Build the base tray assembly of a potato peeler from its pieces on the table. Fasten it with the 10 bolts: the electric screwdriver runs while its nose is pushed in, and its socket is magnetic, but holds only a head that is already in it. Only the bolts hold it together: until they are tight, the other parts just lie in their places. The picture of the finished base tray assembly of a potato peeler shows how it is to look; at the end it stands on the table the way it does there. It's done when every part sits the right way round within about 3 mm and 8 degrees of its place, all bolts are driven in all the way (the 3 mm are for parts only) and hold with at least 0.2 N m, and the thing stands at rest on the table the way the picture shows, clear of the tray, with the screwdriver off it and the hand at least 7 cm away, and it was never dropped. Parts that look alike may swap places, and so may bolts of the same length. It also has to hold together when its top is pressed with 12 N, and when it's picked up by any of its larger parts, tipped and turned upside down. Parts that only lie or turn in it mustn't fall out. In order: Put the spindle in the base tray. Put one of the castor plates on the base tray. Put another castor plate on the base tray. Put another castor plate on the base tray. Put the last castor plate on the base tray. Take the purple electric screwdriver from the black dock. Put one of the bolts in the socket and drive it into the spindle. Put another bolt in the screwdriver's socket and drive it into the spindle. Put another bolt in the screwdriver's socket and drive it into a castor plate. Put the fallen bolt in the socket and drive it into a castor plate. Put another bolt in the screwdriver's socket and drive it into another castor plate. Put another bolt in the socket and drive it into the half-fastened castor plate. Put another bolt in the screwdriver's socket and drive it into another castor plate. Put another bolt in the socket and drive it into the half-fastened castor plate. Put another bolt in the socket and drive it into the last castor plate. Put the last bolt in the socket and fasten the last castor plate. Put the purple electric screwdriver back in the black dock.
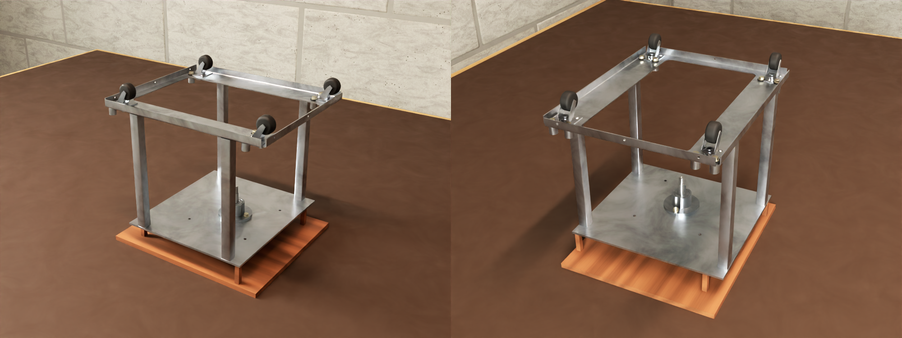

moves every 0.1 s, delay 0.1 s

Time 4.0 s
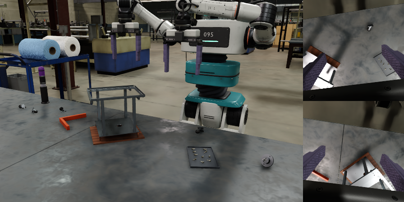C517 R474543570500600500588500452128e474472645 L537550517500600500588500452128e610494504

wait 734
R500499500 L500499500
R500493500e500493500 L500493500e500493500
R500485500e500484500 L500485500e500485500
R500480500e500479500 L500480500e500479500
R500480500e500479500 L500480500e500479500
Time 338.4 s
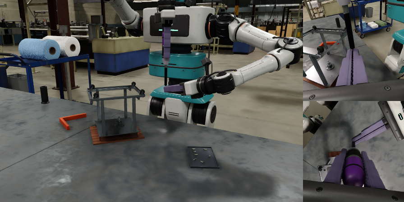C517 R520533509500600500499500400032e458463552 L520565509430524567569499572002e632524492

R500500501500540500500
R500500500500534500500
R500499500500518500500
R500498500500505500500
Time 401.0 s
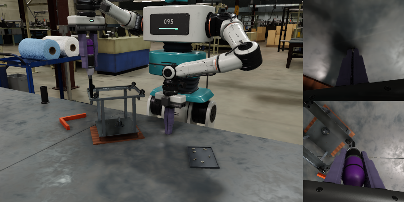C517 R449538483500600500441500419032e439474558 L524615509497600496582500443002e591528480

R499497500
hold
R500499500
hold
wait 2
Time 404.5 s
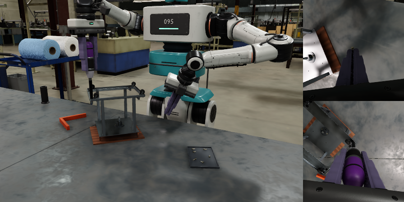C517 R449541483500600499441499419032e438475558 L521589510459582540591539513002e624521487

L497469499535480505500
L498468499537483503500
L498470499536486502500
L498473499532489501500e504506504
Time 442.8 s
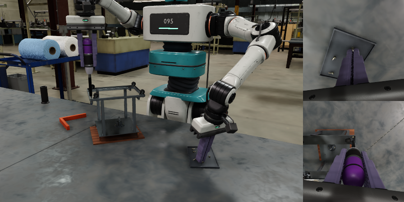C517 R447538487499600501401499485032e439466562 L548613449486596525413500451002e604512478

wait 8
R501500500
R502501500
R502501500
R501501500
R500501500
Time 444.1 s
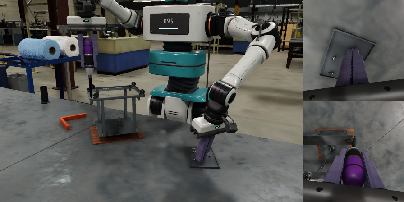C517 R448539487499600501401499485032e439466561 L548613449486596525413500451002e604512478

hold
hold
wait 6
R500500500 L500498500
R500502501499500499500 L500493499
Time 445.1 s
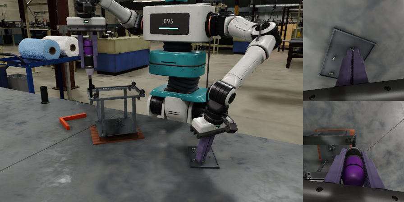C517 R448539487499600501401499485032e439467561 L548613449486596525413500451002e604512478

R500504501 L500486500
R500504500 L499479503500503502500
R500505500e503501499 L498477506501507504500
R500506500 L495481511501514508500e511491502
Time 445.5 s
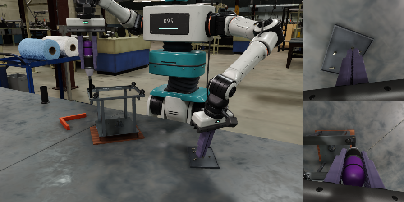C517 R447540488500600500401500485032e438467562 L548608450485596525412499453002e606509478

R500506500 L492485517500522512500
R500506500 L489485523499529516500
L487484528498533520500
L486482528497535522500
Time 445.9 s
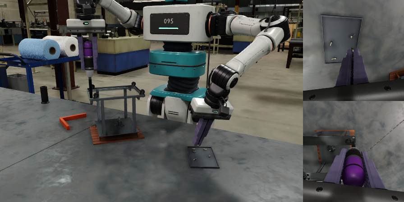C517 R447541488500600500401500485032e439466562 L544600457478593530403482483002e612506479

L486482528496535523500
L486481529495535524500
R500506500 L486481529494534526500
L486481529493533527500
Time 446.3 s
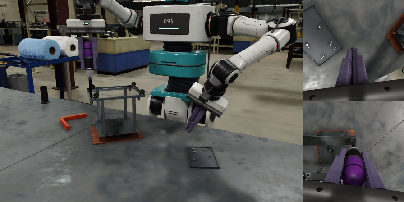C517 R447541487500600500401500485032e439466562 L538592470465585539420451535002e620508482

L486480529492532527500
L486480529490530528500
L487481530489529529500
L487481529488528530500
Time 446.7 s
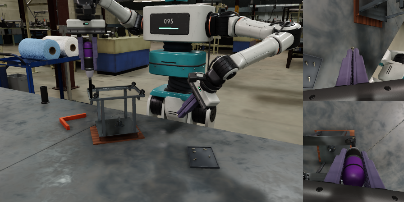C517 R447541488500600500401500485032e439466562 L532583483454574548472436571002e625511485

L487480529487527531500
L488480529485525532500e510504506
L488481529485523531500
R501505500 L489482526486521529500
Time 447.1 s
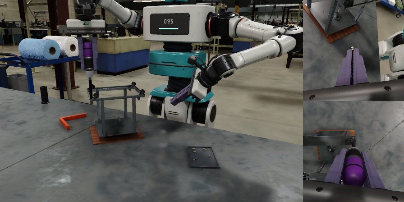C517 R447541488500600500401500485032e439467562 L526574496443561555532454583002e630514488

L490484523487517526500
L493488518490512520500
L495492512493509513500
R501506500 L497495507496506508500
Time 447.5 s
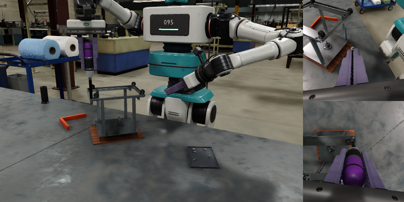C517 R448541488499600500401499485032e439467562 L522567506437549560564490576002e633516490

L497497504498503505500
L498499502499502503500
R500505500
hold
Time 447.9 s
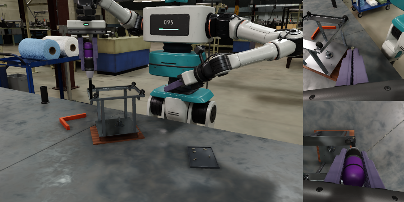C517 R448542488499600500401499485032e439467562 L520565508436546562569499572002e632517490

L500500499
hold
hold
hold
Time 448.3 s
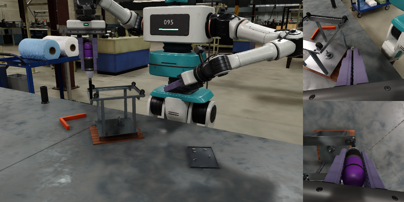C517 R447542488500600500401500485032e439467562 L520565508436546562569499572002e632517490

hold
R500505500
hold
R500506500
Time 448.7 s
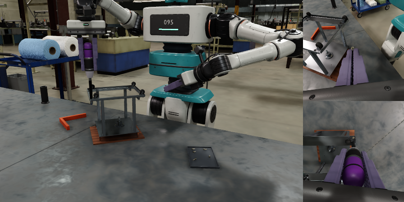C517 R447542488500600500401500485032e439467562 L520565508436546562569499572002e632517490

hold
hold
hold
hold
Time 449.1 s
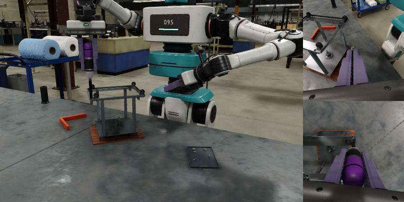C517 R447542487500600500401500484033e439467562 L520565508436546562569499572002e632517490

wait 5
R500504500
R500500500
R500496500
R500492500
R501487501
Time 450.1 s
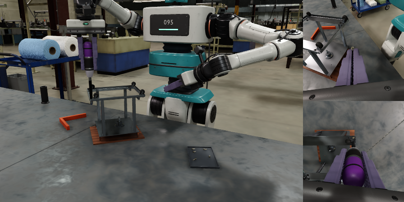C517 R447541487500600500401500484033e439467562 L520566508436546562569499572002e632517490

R501480501
R500479500
R503477500501497500500
R507476501500494500500
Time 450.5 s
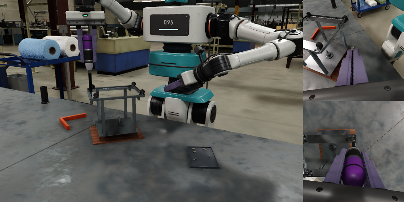C517 R448532488500600500401500483033e441464562 L520565508436546562569499572002e632517490

R515484504500489500500
R523493507500482500500
R531499509500474500500
R538500511500469500500e502492503
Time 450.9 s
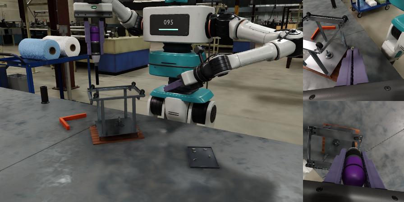C517 R455527490500600500407500462033e441462564 L520565508436546562569499572002e632517490

R544500513500465500500
R548499513500462500500
R548499513501461499500
R547499513501462499500
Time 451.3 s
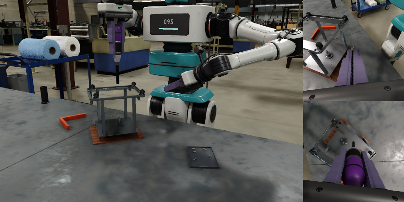C517 R478528496499600500448500415033e444459563 L520566508436546562569499572002e632517490

R545501513500462499500e511499493
R545502513500462499500
R547502513500462500500
R547502513500463500500
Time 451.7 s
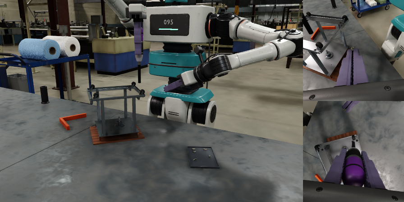C517 R496528501500600500497500400033e448459561 L520565508436546562569499572002e632517490

R543501513501466500500
R536499511500471499500
R527499508500478499500e512500493
R519500506500484499500
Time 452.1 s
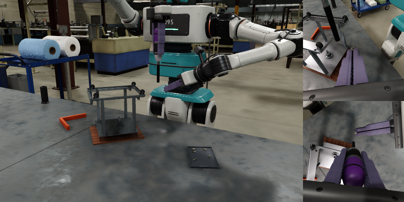C517 R514529507500600499545499411033e455461555 L520565508436546562569499572002e632517490

R512500504500490500500
R507500503500494500500
R504499501
R502499500500499500500
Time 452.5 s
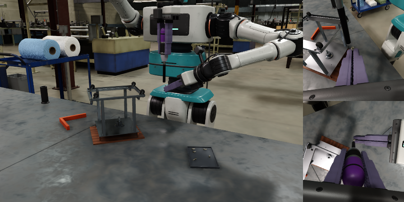C517 R519529508500600500557499418033e458461553 L520565508436546562569499572002e632517490

R501499500
hold
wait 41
R502502501
R503505502
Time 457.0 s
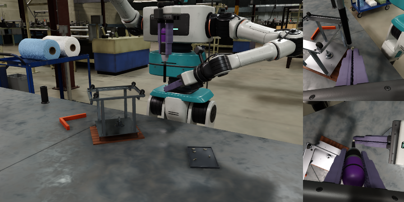C517 R519529508500600500558500418033e458461553 L520565508436546562569499572002e632517490

R503506502
R502505501 L500499500
R501504500
R500503500500502500500
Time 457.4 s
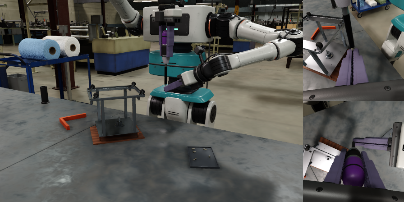C517 R520532509500600500558500418033e459462553 L520565508436546562569499572002e632517490

R500502500500520499500
R500501500500541499500e505488506
R500499500500551500500
R500499501500552500500
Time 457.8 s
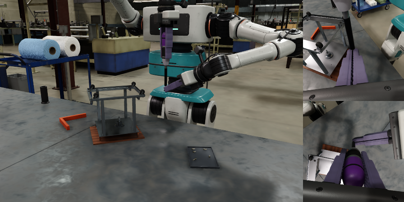C517 R520533509500600500529500404033e459459554 L520565508437546562569499572000e632517490

R500499501500553499500
R500499500500553499500e511483510
R501499500500553500500 L500500500
R501498500500553500500
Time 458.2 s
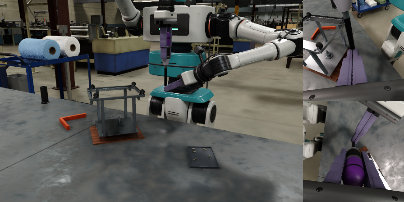C517 R520533509500600500442500419033e465451559 L520565508436546562569499572000e632517490

R500499500500553499500
R500499500500550499500e516485511
R501499500500532500500
R502498500499511500500
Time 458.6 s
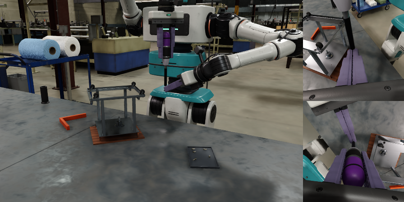C517 R519533509501600501403501475032e470446562 L520565508437546562569499572000e632517490

R501500500499502500500
R500499500
hold
hold
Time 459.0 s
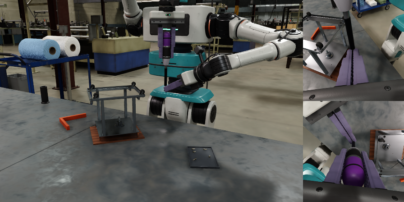C517 R520533509500600500401500486032e471445563 L520565508436546562569499572002e632517490

hold
hold
R500499500500500499500
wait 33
L500500500500500500515
L500500500500500500507
hold
hold
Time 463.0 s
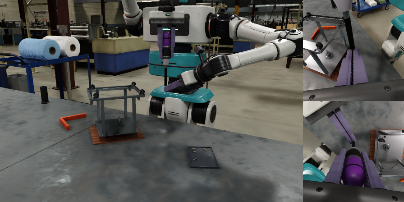C517 R520533509500600500401500486032e471445563 L520565508437546562569499572002e632517490

hold
R500499500
R500498500
R500494500 L503500497
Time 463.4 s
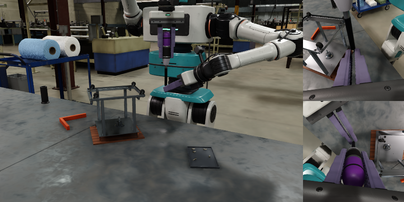C517 R520533509501600500401501486032e471445563 L520565508436546562569499572008e632517490

R499489500 L507500494
R493488501 L511502489500499498500
R486491502 L513504486500498495500
R474496503 L512509486500497488500
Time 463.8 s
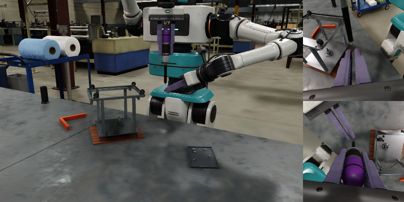C517 R518529509501600500401501486032e468444565 L524566505437548561569498573008e634516491

R463498505 L512515487500496482500
R456499506 L515519485500494475500
R454499506 L519523482500492470500
R453499506501500501500 L521526480498491467500e482489487
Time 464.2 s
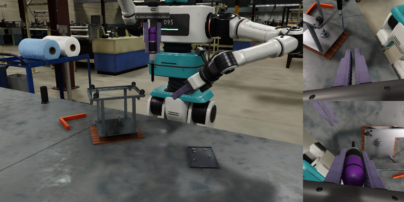C517 R501528511501600500401501486032e455444571 L531573498450565557559477578008e631513488

R453498506 L522527479497489466500
R452498506e474503519 L522527476495487466500
R453498506 L522526476492485467500
R453498506500499501500 L523524477489484468500
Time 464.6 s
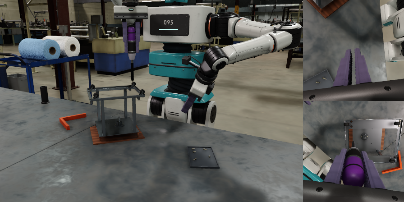C517 R482528513501600500401501485032e446446577 L539584489476584549531459586008e623510484

R453498507 L524523477488484469500
R453497507e481507519 L524523476486483471500
R453498506 L523523477484483472500
R454498505 L521519480485486476500
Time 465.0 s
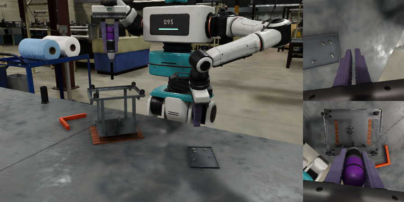C517 R461528516500600500401500484032e435449586 L550594479509595531490470595008e612508479

R456500504e479517512 L517516483486488481500
R464504504 L512516488489491486500
R473507504 L508516493493494491500
R484511502e490512503 L505515496497497495500
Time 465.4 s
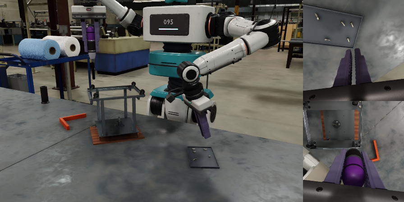C517 R442528518500600500401500485032e427456591 L558602471534593516466496594008e602509477

R494515500e489515499 L502514499
R498514500 L500512500
R499509500 L500508500
R500505501 L500504500499500500500
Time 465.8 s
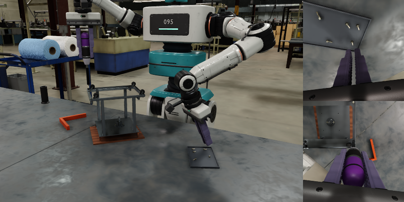C517 R438535518500600500401500485032e423461592 L559608470538591515464500593008e598512477

L500502501
R500500500
hold
hold
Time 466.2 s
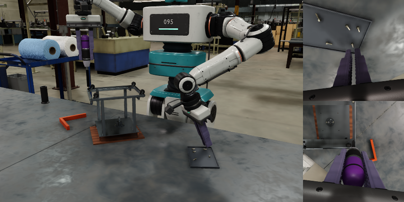C517 R437536518500600500401500485032e422462592 L559609470538591514464501593008e598513477

hold
hold
hold
hold
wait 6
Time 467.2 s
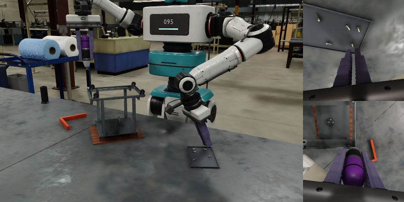C517 R437536519500600500401500485032e422462592 L559609471538591514464501593008e598513477

hold
hold
hold
hold
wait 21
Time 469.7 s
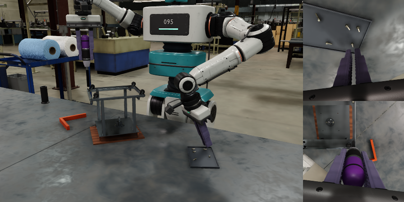C517 R437536519500600500401500485032e422462592 L559609471538591514464501593008e598513477

hold
hold
hold
hold
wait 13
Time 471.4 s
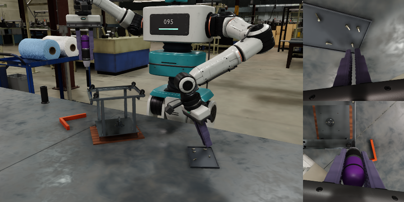C517 R437536519500600500401500485032e422462592 L559609471538591514464501593008e598513477

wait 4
L500502500500499500500
R501500501 L501505501500497500500
R501502501 L501507502
R500502500 L501506501500499500500
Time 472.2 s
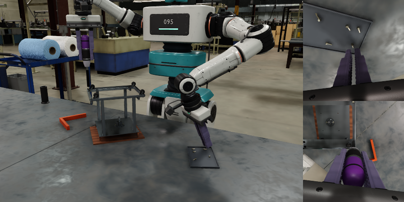C517 R438536519500600500401500485032e422462592 L559610471538591515462501592008e598514477

R500502500 L500506500500499500500
R500502500 L500505500
L500504500
hold
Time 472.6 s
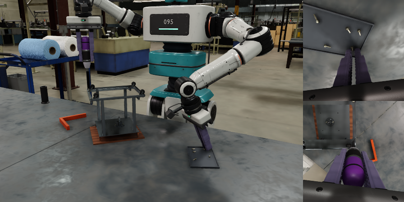C517 R438538519500600500401500485032e422462592 L559613471538591516460501592008e597515477

hold
L500501500500500500492
hold
hold
hold
